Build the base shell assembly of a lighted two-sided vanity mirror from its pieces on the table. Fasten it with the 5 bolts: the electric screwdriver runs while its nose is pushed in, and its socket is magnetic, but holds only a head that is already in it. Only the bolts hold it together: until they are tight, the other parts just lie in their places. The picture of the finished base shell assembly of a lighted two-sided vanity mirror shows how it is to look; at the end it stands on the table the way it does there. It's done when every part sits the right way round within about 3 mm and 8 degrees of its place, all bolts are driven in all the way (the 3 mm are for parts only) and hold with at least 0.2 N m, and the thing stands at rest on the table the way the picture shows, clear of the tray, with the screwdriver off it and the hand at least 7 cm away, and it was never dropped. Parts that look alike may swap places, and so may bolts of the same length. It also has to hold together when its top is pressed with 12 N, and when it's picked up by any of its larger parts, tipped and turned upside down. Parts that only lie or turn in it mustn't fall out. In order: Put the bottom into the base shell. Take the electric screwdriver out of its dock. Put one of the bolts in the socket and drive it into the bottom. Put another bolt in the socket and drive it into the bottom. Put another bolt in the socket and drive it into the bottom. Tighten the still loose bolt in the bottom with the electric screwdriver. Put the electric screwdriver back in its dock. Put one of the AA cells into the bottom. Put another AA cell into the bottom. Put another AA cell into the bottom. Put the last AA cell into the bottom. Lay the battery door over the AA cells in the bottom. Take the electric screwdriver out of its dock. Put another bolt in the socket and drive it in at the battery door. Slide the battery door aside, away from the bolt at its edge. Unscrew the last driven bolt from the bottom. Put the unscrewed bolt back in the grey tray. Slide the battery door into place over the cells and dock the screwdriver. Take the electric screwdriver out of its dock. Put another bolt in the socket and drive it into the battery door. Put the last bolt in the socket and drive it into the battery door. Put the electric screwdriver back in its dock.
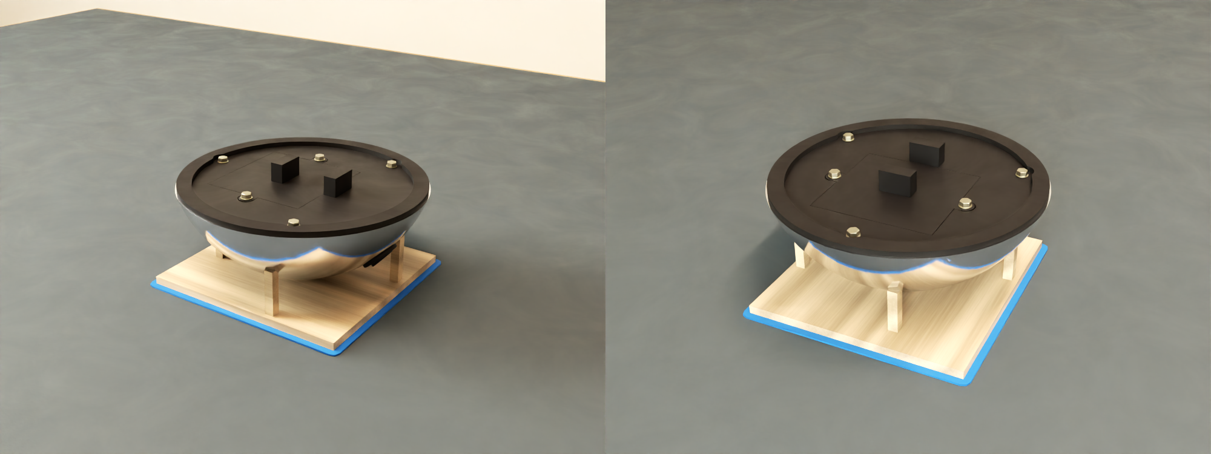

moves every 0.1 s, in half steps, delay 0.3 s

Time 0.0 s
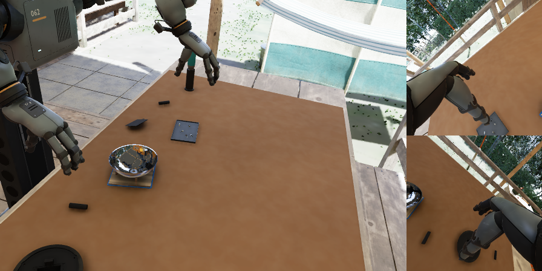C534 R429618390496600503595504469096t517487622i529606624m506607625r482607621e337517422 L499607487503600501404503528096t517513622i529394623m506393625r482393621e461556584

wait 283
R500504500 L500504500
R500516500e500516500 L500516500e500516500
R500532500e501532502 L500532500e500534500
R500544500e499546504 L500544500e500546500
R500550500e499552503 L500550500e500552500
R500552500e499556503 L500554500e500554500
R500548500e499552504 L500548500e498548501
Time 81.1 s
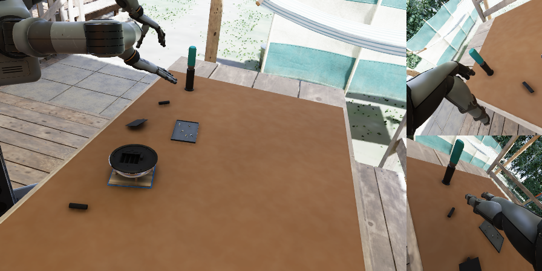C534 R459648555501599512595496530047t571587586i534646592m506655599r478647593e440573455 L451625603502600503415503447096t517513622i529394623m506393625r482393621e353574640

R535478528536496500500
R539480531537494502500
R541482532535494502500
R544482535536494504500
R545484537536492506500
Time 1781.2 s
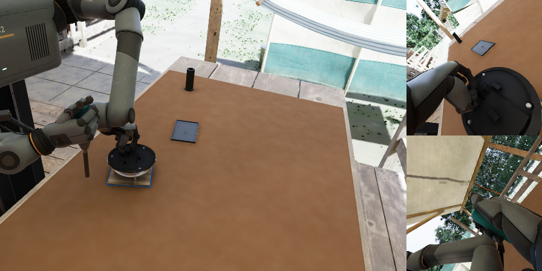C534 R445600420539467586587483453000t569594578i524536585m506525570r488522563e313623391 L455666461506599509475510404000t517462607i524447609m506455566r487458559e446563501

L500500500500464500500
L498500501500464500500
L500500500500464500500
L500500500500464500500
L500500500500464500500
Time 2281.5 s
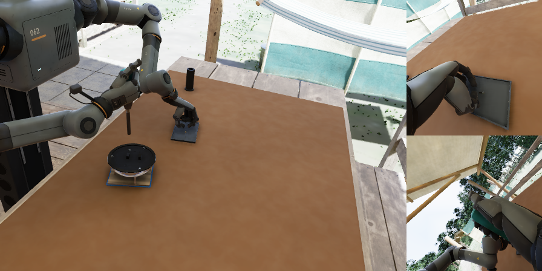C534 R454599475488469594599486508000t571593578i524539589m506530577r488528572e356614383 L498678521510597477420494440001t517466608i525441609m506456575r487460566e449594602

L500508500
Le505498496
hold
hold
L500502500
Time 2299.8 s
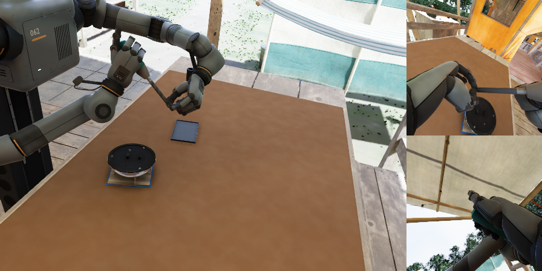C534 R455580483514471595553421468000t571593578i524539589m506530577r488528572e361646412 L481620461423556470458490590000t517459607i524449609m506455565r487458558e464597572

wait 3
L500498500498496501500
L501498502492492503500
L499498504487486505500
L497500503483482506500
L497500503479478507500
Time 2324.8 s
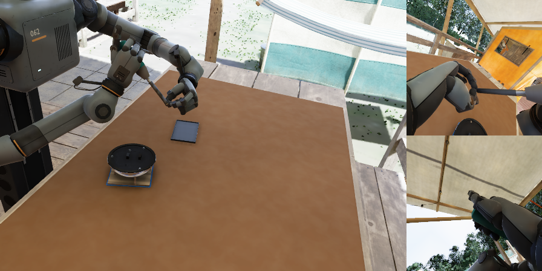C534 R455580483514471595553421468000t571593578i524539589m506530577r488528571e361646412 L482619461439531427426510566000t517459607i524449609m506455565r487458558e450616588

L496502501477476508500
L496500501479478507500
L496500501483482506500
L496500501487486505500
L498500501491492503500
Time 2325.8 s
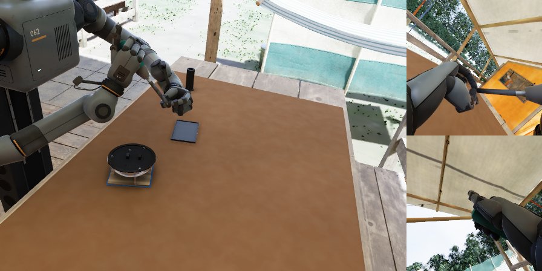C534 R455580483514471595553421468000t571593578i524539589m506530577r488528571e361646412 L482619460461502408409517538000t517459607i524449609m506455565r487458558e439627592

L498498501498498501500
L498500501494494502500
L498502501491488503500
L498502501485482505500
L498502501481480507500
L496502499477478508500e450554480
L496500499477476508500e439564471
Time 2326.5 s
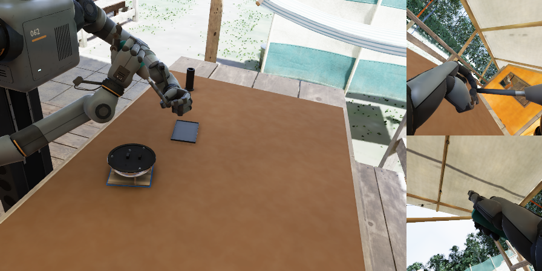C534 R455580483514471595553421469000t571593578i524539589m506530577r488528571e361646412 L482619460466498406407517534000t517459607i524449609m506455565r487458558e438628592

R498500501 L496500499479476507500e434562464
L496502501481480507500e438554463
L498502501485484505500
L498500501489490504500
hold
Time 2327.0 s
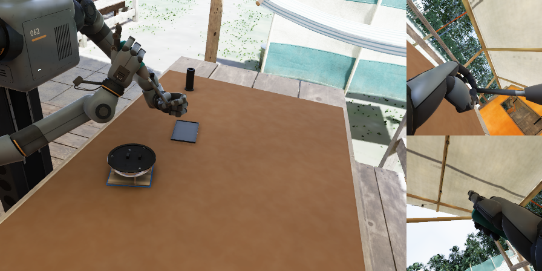C534 R455580483513471595553421469000t571593578i524539589m506530577r488528571e361646412 L482618460487478403402515510000t517459607i524449609m506455565r487458558e425641586

L498498501498498501500
L500498500
hold
hold
hold
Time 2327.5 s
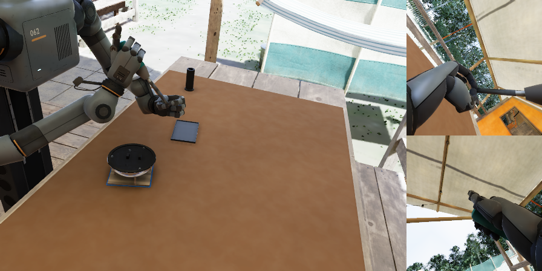C534 R455580483513471595553421468000t571593578i524539589m506530577r488528571e361646412 L482618460495470405401513501000t517459607i524449609m506455565r487458558e417647581

L500502500t502498499i500503499m500500501r500500501
L502502499t501498499i500502499m500501502
L502504499m500501503r500501502e504498501
L502504499t501499499m500501503r500501503
R498496501 L504502499t500499500i500501500m500500503r500501503e513492506
L504502499m500500503r500500503
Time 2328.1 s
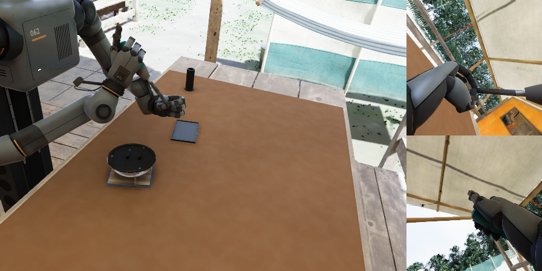C534 R455581483513471595553421469000t571593578i524539589m506530577r488528571e361646412 L482619460495469405401513501000t518460607i524449609m506456566r487458559e417648580

L506508498t500499500m500500503e509496501
L510510499r500500502
L517506500i500501499
L523502505m500500501
L524496508
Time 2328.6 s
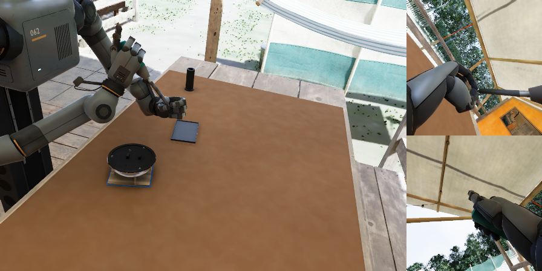C534 R455580483513471595553421469000t571593578i524539589m506529577r488528571e361646412 L483620460495469405401513501000t517460608i524450609m506456571r487459563e419646581

L520490510
L519488510
L518490508
L510494505
L503498503
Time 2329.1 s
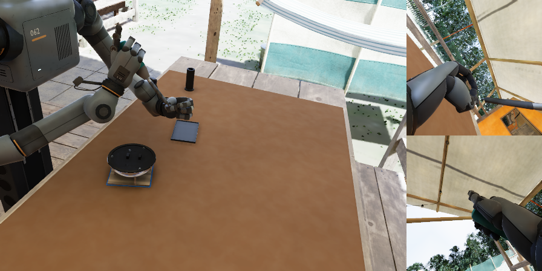C534 R455580483513471595553421468000t571593578i524539589m506529577r488528571e361646412 L489619461495469405401513501000t517460608i524450609m506457572r487459564e423645581

hold
hold
hold
hold
hold
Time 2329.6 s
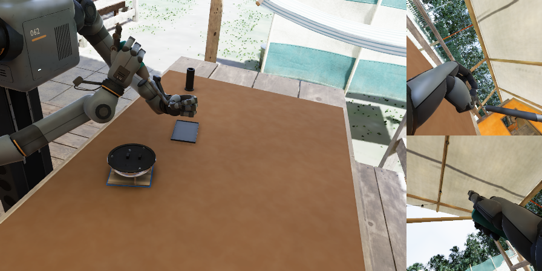C534 R455580482513471595553421468000t571593578i524539589m506529577r488528571e361646412 L492618462495469405401513501000t517460608i524450609m506457572r487459564e424644581

hold
hold
hold
hold
hold
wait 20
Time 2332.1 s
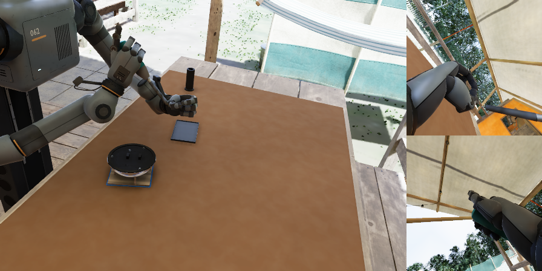C534 R455580482513471595553421468000t571593578i524539589m506529577r488528571e361646412 L492618462495469405401513501000t517460608i524450609m506457572r487459564e424644581

hold
hold
hold
hold
hold
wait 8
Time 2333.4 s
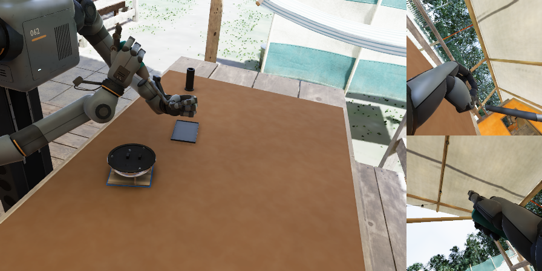C534 R455580482513471595553421468000t571593578i524539589m506529577r488528571e361646412 L492618462495469405401513501000t517460608i524450609m506457572r487459564e424644581

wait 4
Lt500498499
R499498498497498503500 L500500500502500495500t501493497i500506496
R499500496497496510500 L499502498507502489500t502487493i499511492m500500498r500500498
R497504491497496516500 L499504496512502485500t503485491i499513490m500500497r500500497
R496510482499494520500 L499508496515502482500t503486492
R495520474500494523500 L497510492517502477500t503490494i499509493m500500499r500500499
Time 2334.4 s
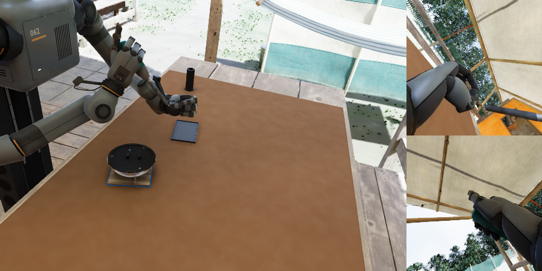C534 R455580482513471595554422469000t571593578i524539589m506529577r488527571e361646411 L491618462495470405401514501000t517459607i524450609m506457572r487459564e424644581

R494528466499492528500 L496512489518502472500t503496498i500503498m500500503r500500503
R496534459501490532500 L495516485519502470500t502508502i501492502m500500505r500501505
R499538456503490533500 L494516483521502469500t502506503i500493503m500500505
R499540456503490533500 L494518483523502470500t503508503i501493502
R501542455504490530500 L494518483522502471500t502503502i500497501
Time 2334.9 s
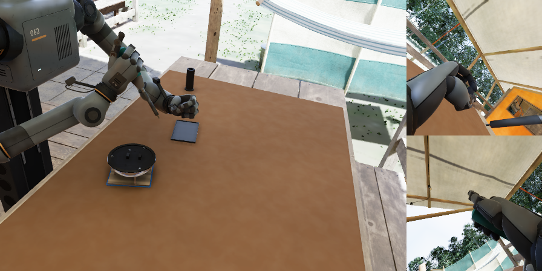C534 R455585477513474596571435473000t571593578i524539589m506529577r488528571e353641405 L491622460489486402405532506000t515453604i524454606m506457570r487459562e432638584

R503544456506490530500 L493518481522504471500t501507500i501494500
R505542460506490530500 L493520481522504471500t500505500
R507540466505492526500 L493520479521502469500
R506536470506492523500 L491518480521502469500
R506528476507492519500 L493518479522502471500
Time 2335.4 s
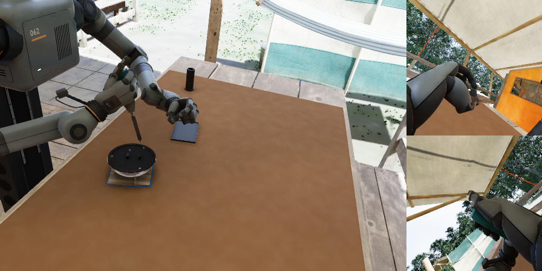C534 R456597464512473596589461478000t571593578i524539589m506529577r488527571e344629394 L489628455486510402418554518000t517462608i525445609m506457575r487460566e438633584

R507524485505494515500 L493520479522502471500
R505518490504494511500 L492520477523504469500
R502512495503496509500 L490520478523504469500
R499506498500498506500 L492518477522502471500
L490520478522502471500
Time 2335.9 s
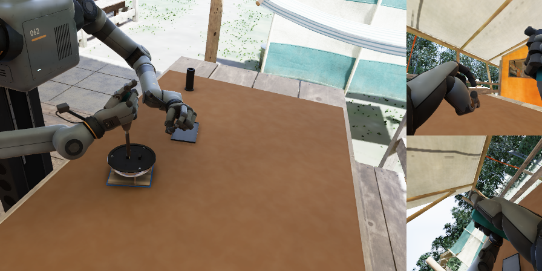C534 R458607457510469595597481483000t571593578i524539589m506530577r488527571e343620389 L487636449490534406436570532001t517466608i525441609m506457575r487460566e441631581

L491520480521502469500
L491520480521502469500
R501498502500500500500 L491520480522502471500
L491520480522502471500
R498498501 L490518478521504469500
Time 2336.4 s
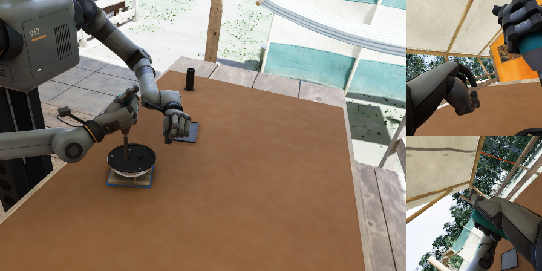C534 R458609456510468594598486485000t571593578i524539589m506530577r488527571e344618387 L485643444500554416458576549001t517466608i525441609m506457575r487460566e442633576

L490518478522504471500
L491518480522502471500
L489518481521502469500
L489518481521502469500
L491516482522502471500
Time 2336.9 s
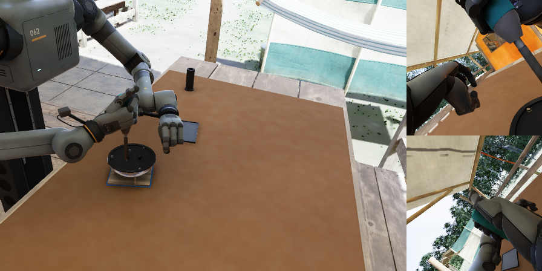C534 R458609456510467594598486485000t571593578i524539589m506530577r488527571e344619388 L484650438515568428481573566001t517466608i525441609m506457575r487460566e442635570

L493514486520502474500
L493512487517502477500
L495510491514502480500
L495506493511502483500
L496502495510500486500
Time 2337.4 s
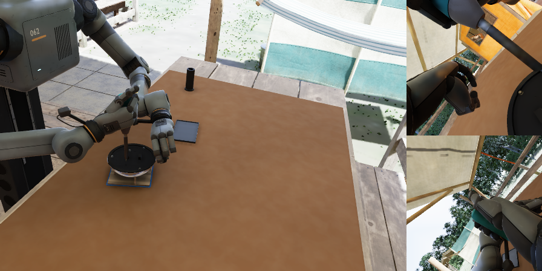C534 R458609456510467594598486485000t571593578i524539589m506530577r488527571e344619388 L483655434534575443501561579001t517466608i525441609m506457575r487460566e442637563

L497502499507500489500
L498500501504500494500
hold
hold
hold
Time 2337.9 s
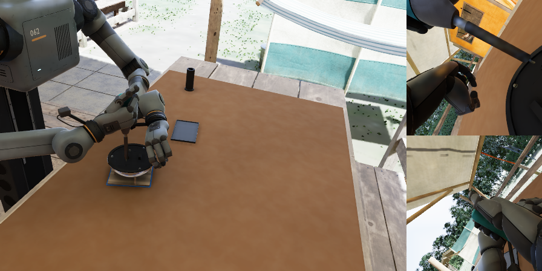C534 R458609456510467594598486485000t571593578i524539589m506530577r488527571e344619388 L483657433544575450510551585001t517466608i525441609m506457575r487460566e442637560

hold
hold
hold
hold
hold
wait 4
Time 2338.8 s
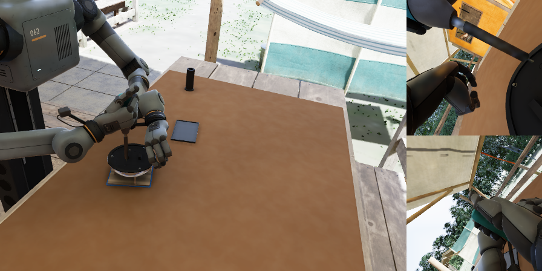C534 R458609456510467594598486485000t571593578i524539589m506530577r488527571e344619388 L483657433545575451510550586001t517466608i525441609m506457575r487460566e442637560

hold
hold
hold
hold
hold
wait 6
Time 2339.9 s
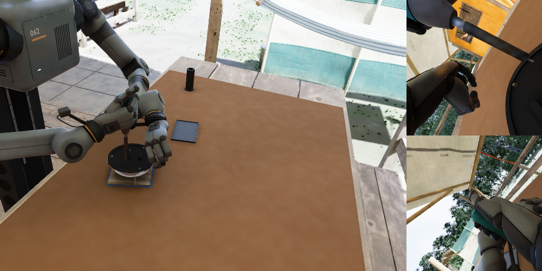C534 R458609456510467594598486485000t571593578i524539589m506530577r488527571e344619388 L483657433545575451510550586001t517466608i525441609m506457575r487460566e442637560

hold
hold
hold
hold
hold
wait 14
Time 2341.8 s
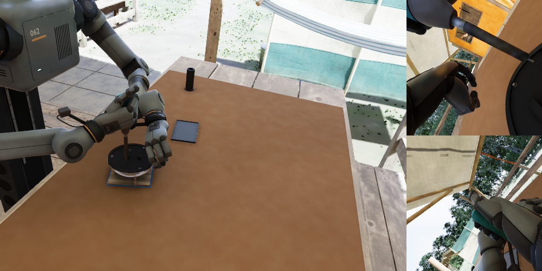C534 R458609456510467594598486485000t571593578i524539589m506530577r488527571e344619388 L483657433545575451510550586001t517466608i525441609m506457575r487460566e442637560

hold
hold
hold
hold
hold
Rr500501494
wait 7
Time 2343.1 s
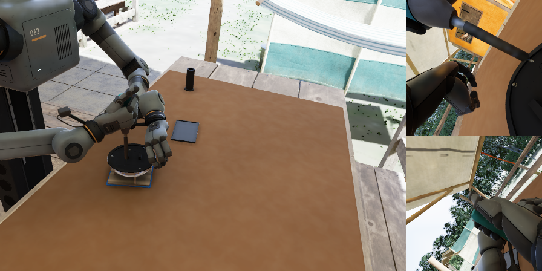C534 R458609456510467594598486485000t571593578i524539589m506529577r488527571e344619388 L483657433545575451510550586001t517466608i525441609m506457575r487460566e442637560

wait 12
R500500500
R498504501
R498508501
R498508501
R498506501m500501493
R498506501
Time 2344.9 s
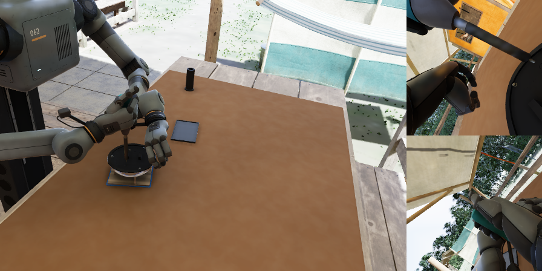C534 R458610456510467594598486485000t571593578i524539589m506529577r488527571e344619388 L483657433545575451510550586001t517466608i525441609m506457575r487460566e442637560

R498506501
hold
hold
hold
hold
